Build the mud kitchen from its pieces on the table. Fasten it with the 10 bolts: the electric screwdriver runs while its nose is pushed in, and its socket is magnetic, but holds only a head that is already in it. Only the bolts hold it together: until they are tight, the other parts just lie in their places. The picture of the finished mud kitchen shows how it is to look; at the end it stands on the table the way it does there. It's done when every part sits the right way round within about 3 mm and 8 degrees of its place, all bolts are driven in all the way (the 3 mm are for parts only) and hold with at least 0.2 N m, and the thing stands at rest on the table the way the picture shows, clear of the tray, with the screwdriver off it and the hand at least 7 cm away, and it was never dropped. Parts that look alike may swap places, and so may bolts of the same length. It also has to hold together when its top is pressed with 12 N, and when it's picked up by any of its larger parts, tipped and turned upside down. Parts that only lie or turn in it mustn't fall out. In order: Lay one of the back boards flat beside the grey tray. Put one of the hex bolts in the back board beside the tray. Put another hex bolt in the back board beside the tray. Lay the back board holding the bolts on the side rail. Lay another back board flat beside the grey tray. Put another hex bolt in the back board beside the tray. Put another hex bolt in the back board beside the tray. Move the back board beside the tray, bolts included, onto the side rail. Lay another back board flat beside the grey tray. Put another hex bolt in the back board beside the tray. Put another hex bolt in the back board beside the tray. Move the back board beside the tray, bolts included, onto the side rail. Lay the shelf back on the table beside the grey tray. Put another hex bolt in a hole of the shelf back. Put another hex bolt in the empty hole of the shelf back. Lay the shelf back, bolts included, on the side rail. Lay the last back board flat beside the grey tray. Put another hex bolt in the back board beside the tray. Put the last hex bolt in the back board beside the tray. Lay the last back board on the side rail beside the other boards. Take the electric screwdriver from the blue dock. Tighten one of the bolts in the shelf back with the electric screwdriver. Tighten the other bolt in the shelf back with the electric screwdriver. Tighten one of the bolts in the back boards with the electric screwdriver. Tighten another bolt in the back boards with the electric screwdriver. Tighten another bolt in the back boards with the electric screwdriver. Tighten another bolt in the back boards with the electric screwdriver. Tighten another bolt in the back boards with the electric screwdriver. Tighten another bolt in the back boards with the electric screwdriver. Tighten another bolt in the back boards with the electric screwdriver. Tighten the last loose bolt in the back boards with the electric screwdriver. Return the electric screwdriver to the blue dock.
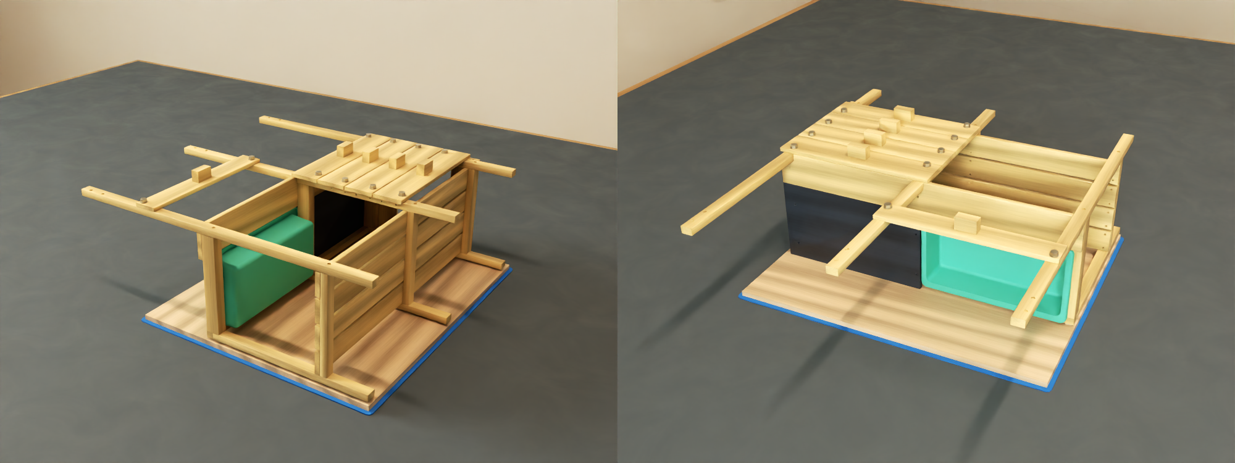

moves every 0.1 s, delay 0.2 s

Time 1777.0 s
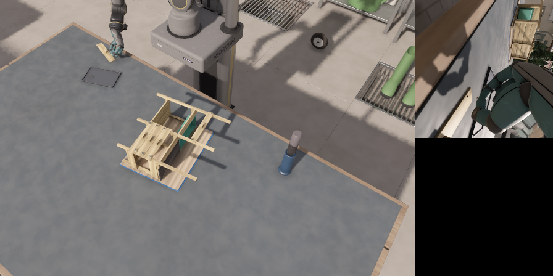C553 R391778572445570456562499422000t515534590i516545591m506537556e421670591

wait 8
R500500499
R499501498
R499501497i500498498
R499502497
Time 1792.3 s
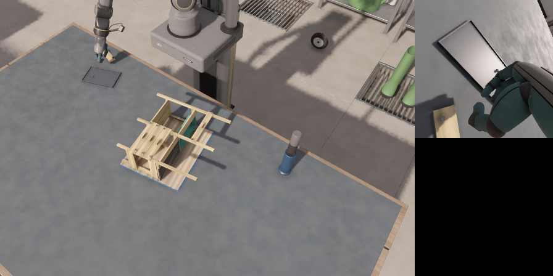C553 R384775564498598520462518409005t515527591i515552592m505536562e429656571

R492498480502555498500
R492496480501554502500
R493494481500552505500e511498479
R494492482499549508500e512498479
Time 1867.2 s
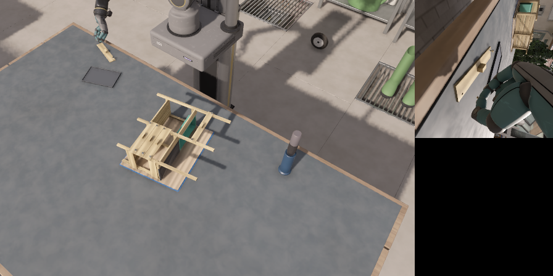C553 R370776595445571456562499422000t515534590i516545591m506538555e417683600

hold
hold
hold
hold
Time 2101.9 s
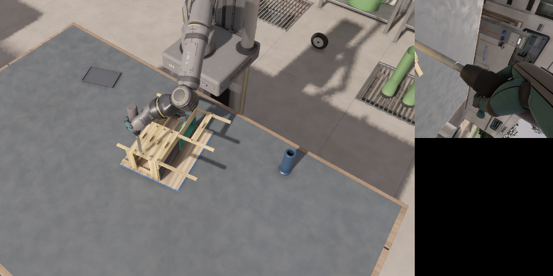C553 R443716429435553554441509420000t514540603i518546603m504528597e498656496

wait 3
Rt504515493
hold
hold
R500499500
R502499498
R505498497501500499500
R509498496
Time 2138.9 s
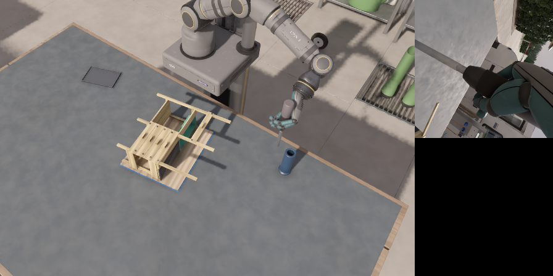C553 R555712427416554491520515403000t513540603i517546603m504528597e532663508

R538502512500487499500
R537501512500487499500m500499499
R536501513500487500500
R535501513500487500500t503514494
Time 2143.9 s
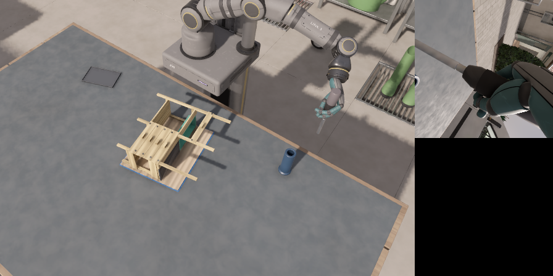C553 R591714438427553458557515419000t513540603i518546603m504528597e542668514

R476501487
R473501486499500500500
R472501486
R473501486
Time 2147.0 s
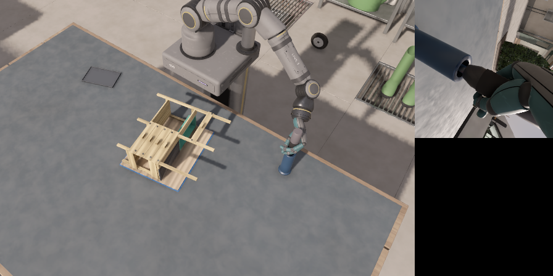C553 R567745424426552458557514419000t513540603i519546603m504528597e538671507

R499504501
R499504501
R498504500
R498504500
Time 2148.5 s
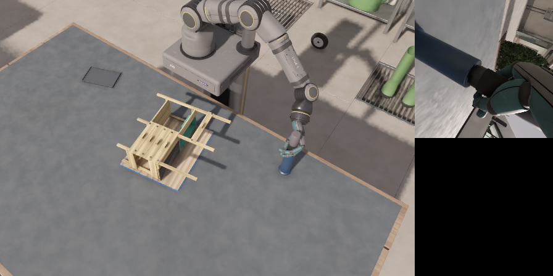C553 R567749424426552457556513418000t514539604i518548603m504529598e539673507

Rt499491500i500506500m500510502
Rt498481500i500516501m500522505
Rt498477501i500521502m499529507
Rt499478501i499521501m500525505
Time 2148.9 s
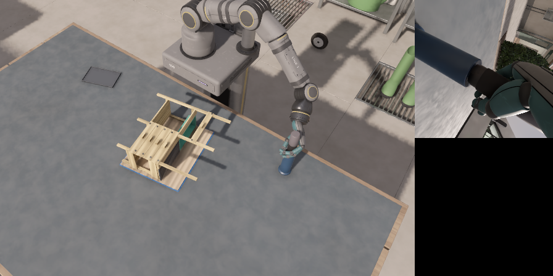C553 R567749424426552457556513418000t515538603i519551603m504532598e539673507

Rt500480501i499519501m500520503
Rt500481500i499515500m500522501
Rt500486500m500518501
Ri500505499
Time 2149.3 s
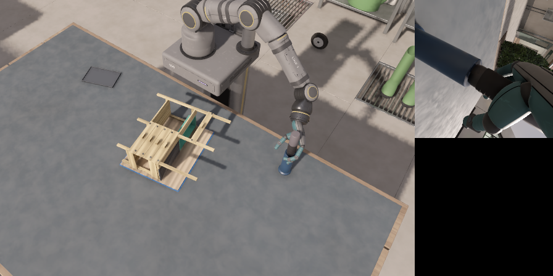C553 R567749424426552457556513418050t513509605i518579606m504565605e539673507

Ri500501500
Ri500498500
Ri500496500
Ri500495500
hold
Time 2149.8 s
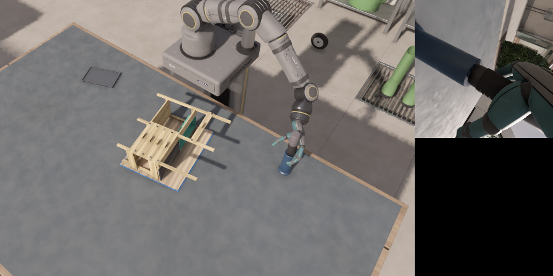C553 R567749424426552457556513418072t513498604i518585605m504580606e539673507

Ri500499500
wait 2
R500499501
R506498504
R515496509
R527492516
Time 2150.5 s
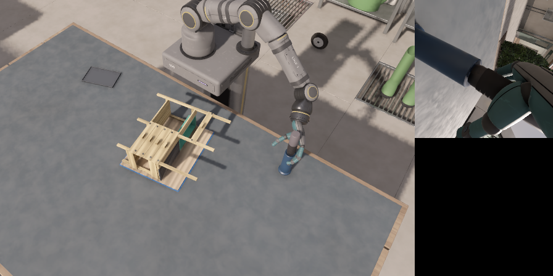C553 R567749424426552457556513418070t513498604i518580605m504580606e539673507

R537489521
R542487524
R542488524
R535490519
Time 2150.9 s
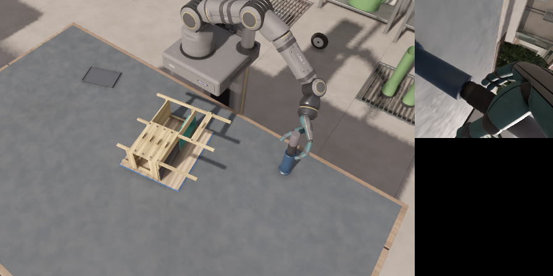C553 R576747429426552457556513419070t513498604i518580605m504580606e542675509

R526493514
R513496507
hold
hold
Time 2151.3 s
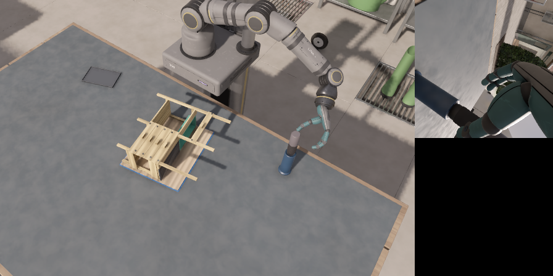C553 R589743437426552458556513418070t513498604i518580605m504580606e546681512

hold
hold
hold
hold
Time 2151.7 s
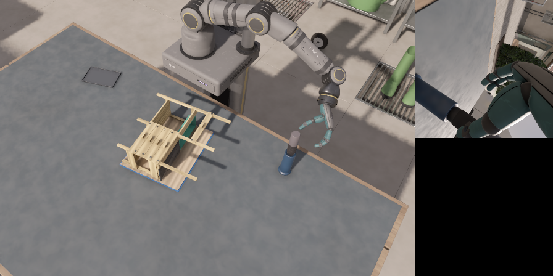C553 R591743437426552457556513419070t513498604i518580605m504580606e547682513

hold
hold
hold
hold
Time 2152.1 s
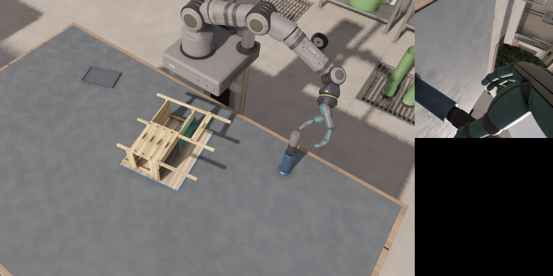C553 R591743437426552457556513419070t513498604i518580605m504580606e547682513

hold
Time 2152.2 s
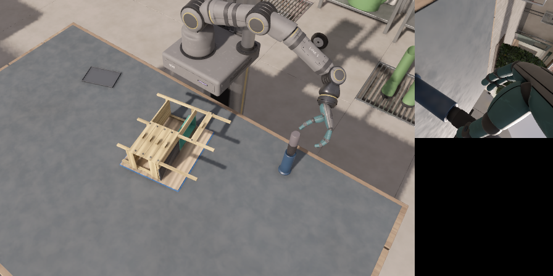C553 R591743437426552457556513419070t513498604i518580605m504580606e547682513

R499499500
done
